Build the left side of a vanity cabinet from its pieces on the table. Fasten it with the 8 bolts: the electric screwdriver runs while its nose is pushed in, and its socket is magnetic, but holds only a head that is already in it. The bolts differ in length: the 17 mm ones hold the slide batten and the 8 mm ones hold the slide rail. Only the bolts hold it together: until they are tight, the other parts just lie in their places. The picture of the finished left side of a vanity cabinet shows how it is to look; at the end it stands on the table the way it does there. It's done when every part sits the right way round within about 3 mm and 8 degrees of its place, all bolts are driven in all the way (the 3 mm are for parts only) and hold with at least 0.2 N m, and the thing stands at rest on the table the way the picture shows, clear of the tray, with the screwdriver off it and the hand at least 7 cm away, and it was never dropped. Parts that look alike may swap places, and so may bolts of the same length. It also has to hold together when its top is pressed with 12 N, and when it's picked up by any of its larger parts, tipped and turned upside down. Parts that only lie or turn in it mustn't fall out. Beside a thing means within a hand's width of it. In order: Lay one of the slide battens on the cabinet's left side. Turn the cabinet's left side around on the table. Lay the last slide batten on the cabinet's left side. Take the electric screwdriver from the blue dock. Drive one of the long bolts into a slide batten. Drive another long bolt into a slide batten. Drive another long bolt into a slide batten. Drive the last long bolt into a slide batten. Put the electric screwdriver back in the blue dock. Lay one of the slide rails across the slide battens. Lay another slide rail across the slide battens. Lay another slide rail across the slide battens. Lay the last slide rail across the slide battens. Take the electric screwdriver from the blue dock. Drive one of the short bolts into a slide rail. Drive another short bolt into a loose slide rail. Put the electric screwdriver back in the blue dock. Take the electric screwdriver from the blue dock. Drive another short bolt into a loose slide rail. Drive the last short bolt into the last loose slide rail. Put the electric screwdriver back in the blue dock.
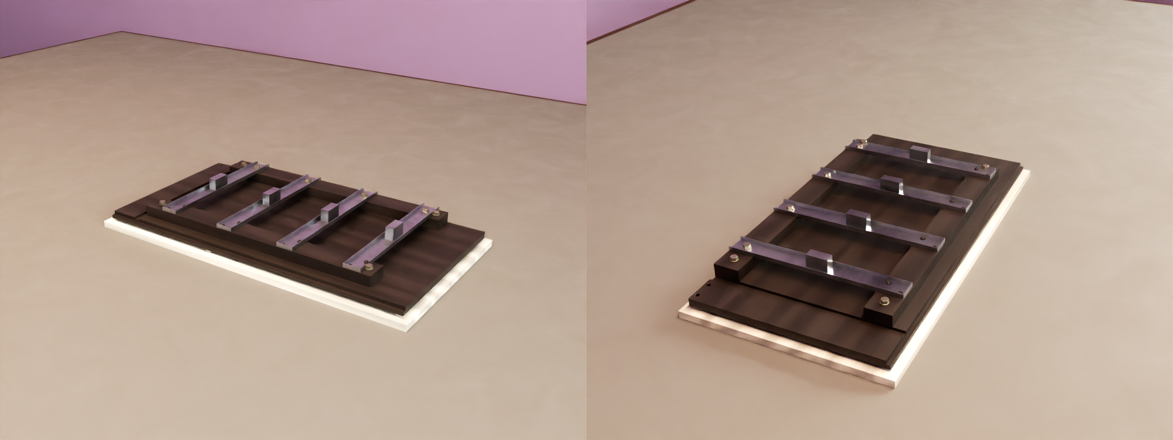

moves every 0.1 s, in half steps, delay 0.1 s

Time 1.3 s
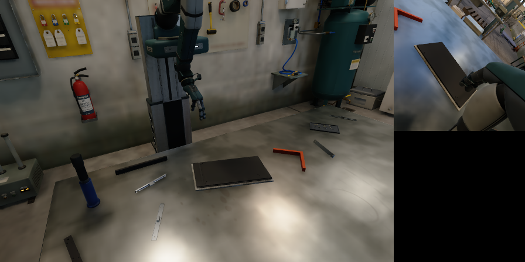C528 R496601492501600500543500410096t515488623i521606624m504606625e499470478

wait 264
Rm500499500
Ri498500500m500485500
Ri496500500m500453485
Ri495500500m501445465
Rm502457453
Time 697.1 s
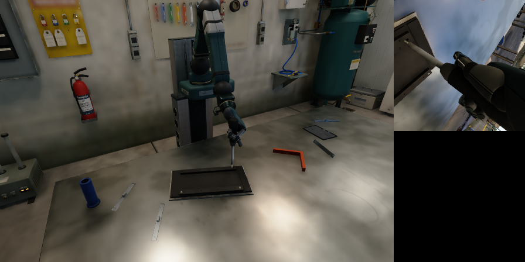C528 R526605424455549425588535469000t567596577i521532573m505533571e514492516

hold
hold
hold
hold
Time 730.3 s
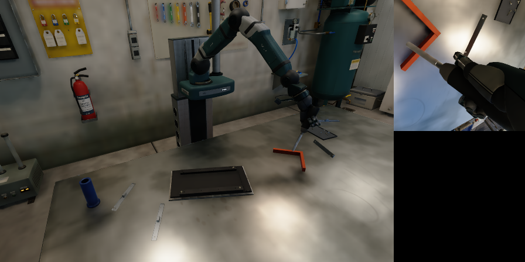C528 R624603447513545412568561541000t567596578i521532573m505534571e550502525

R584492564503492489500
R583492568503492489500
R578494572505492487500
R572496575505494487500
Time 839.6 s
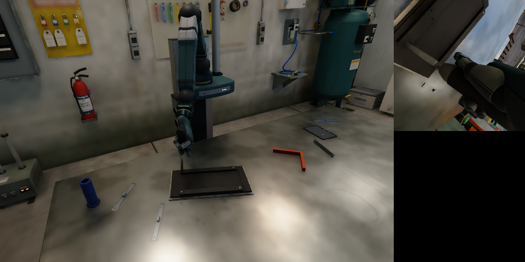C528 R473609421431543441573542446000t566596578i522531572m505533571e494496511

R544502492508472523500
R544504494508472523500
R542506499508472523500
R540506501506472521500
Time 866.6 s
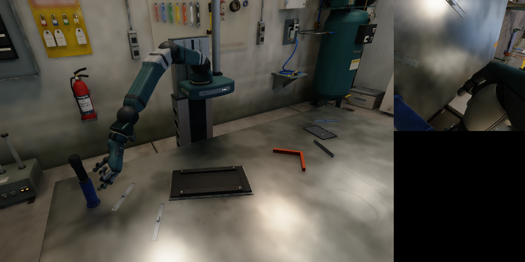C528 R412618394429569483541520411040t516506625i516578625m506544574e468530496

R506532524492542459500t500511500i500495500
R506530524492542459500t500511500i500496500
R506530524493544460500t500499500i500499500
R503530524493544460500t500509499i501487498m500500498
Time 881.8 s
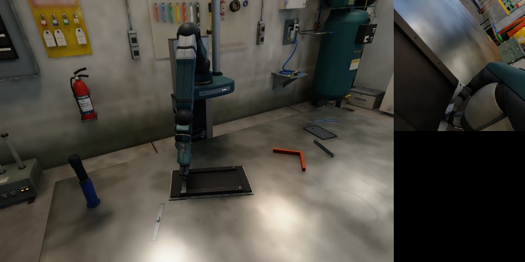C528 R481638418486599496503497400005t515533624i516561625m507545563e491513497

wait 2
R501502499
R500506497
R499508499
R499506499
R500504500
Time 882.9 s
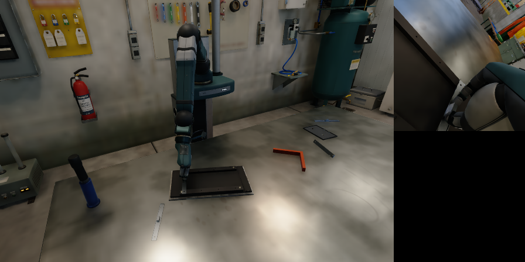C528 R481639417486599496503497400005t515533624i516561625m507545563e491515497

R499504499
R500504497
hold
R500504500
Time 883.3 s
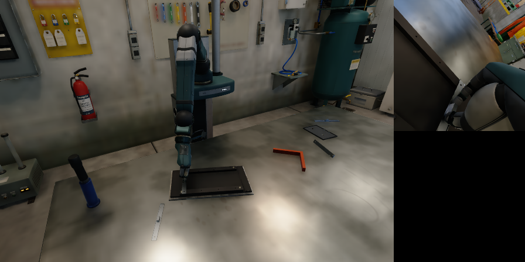C528 R481639417486599497503497400005t515533624i516560625m507545563e491515497

R501504501
R503504503
hold
R500504503
R499502501t502506498
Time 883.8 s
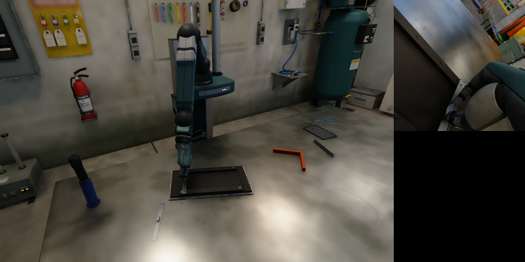C528 R481640418486599496503497400001t514536623i516558624m507545563e491514497

hold
R499506499
hold
R506516500t500503500
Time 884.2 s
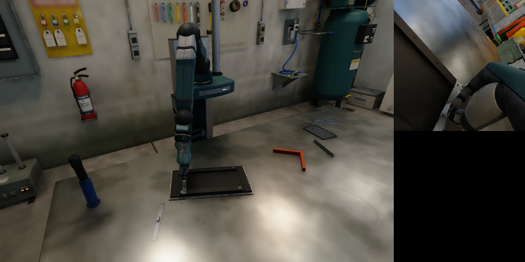C528 R480638417486599496503496400000t516539622i517554623m507545563e491514497

Rt500502500i500499500m499500501
Rt500496501i499505501m499499505
R507514502t499489502i498511502m499499509
Rt499487502i498512502m499501508
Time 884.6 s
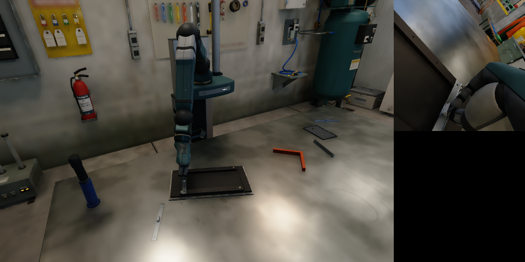C528 R481638418486599496503496400004t515534623i516561624m506544569e491514497

Rm500500506
Rm500500504
hold
hold
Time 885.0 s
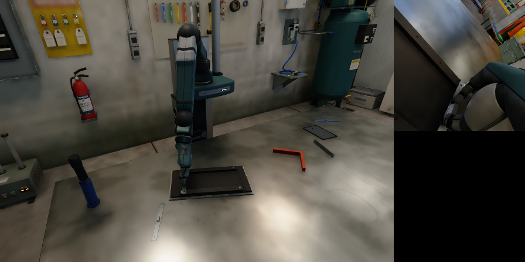C528 R481639418486599497503497400015t515526624i515567625m507544574e491515497

hold
hold
hold
hold
hold
hold
R499502499
hold
hold
R500502500
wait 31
R500500500
R499492499
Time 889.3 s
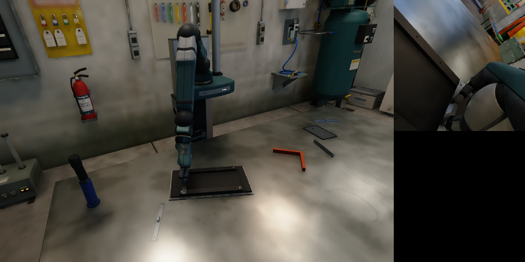C528 R481639418486599497503497400015t515526624i515567625m507544574e491514497

R496478498
R489468500500502500500
R480464499500504500500
R476466498500504500500
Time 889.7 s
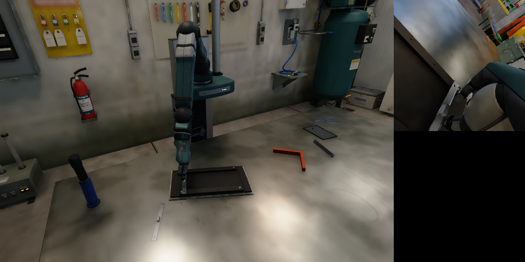C528 R479634417486599497502497400015t515526624i515567625m506544574e491511499

R475470496500504500500
R482482498
hold
hold
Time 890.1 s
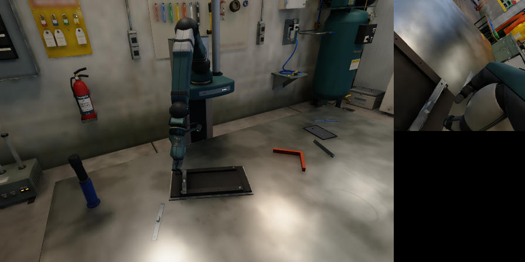C528 R475630417485599497500497400015t515526624i515567625m506544574e489509501

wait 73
R499498499t500496500i500504500
R493500484
R484504465500502500500
R475510444501502499500
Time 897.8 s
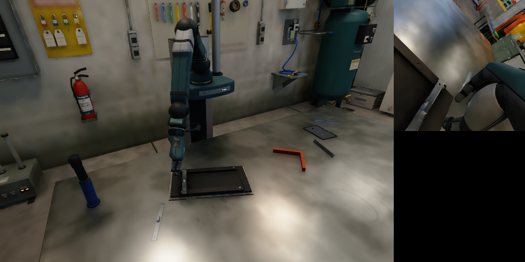C528 R473630412486599498499497400020t515523624i515571625m506544574e489511499

R469510428501504499500
R463508419501504499500
R459506415500504500500
R456508418500504500500
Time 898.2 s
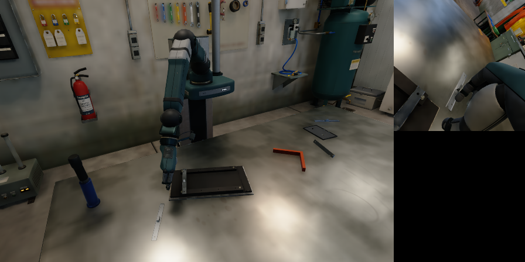C528 R467632398486599499496499400020t515522624i515571625m506544574e486523493

R456512421500504500500
R459514424500504500500
R462512426
R470510441500502500500
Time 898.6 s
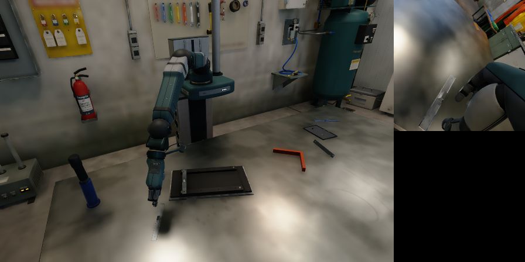C528 R457634380486599501494500400020t515522624i515571625m506544574e482544488

R477508458
R487504477
hold
hold
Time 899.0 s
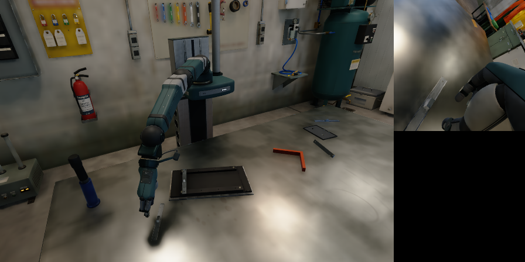C528 R455635376486599502493501400020t515522624i515571625m506544574e481558487

hold
hold
hold
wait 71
R504506499
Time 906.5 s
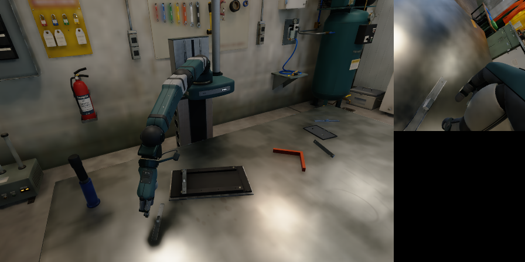C528 R455635376486599501493500400020t515522624i515571625m506544574e481558487

R517516498497498500500
R527526497
R527530497496498501500
R521532497497498500500
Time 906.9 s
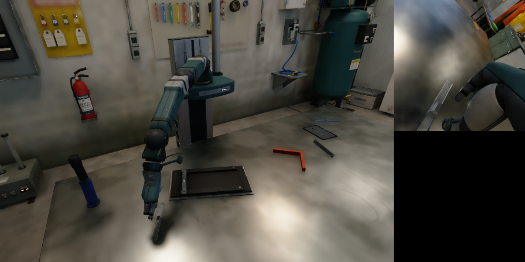C528 R459640375486599499494498400020t515522624i515571625m506544574e483559486

R514530498497498500500
R508522500
R503510500
hold
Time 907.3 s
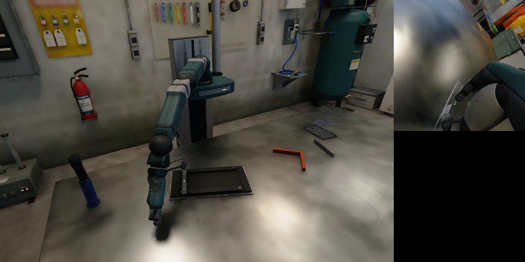C528 R461644375486599498495497400020t515522624i515571625m506544574e484563486

hold
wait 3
R501504501
R501506501
R500506500
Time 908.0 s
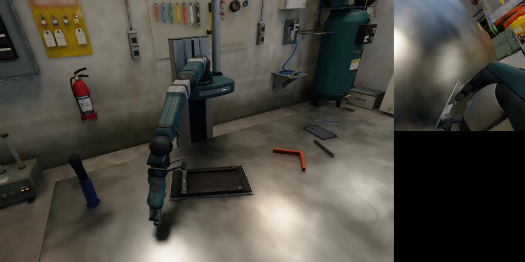C528 R461645375486599498495497400020t515522624i515571625m506544574e484563486

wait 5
Rt500500501
Rt500501500i500499500
Rt501505499i501495499m500500499
Rt501509498i501491498m500500497
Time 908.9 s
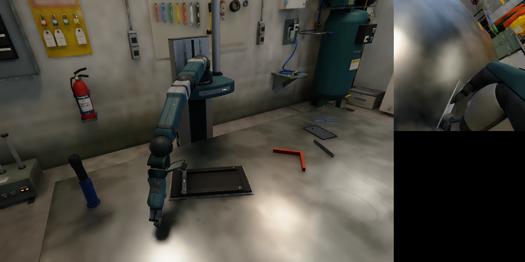C528 R461645375486599498495497400020t515523624i515570625m506544574e484564486

Rt501510498i501490498
Rm500500497
Rt500505499i501496499m500500497
Rt500505499i501496499m500500497
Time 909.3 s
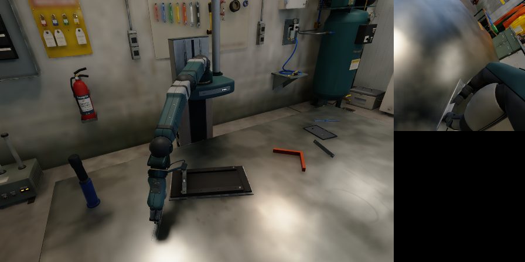C528 R461646375486599498495497400007t516531623i516561623m506544570e484564486

Ri500497500m500500497
Ri500496499m500500497
Rt500505499i500495499m500500497
Rt500506499i501494499m500500497
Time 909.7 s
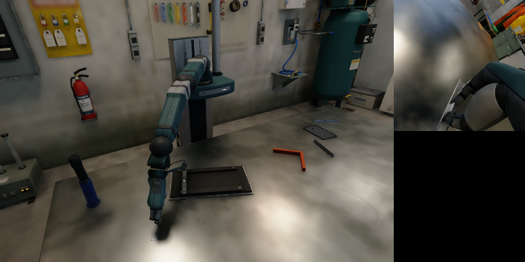C528 R461646375486599498495497400006t516532623i516561624m507544567e484564486

Rm500500497
hold
Rt500507498i500493498m500501498
R500500500
R500498500i501493498
